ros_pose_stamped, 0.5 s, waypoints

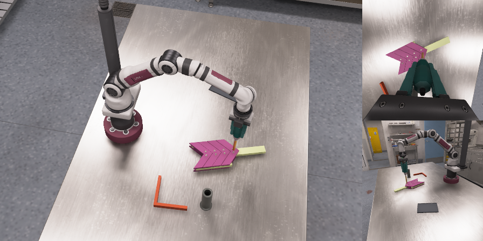R 493 -56 179, -1 5 -100, 98 -19 -2, 30. Camera 445 -1022 1514, -11 59 -80, 98 19 1
pose: {position: {x: 0.4932, y: -0.0563, z: 0.1795}, orientation: {x: -0.772, y: -0.635, z: -0.014, w: 0.023}}
gripper: {position: 0.0299}

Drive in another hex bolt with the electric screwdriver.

pose: {position: {x: 0.4936, y: -0.0504, z: 0.1785}, orientation: {x: -0.772, y: -0.635, z: 0.006, w: -0.003}}
gripper: {position: 0.0000}
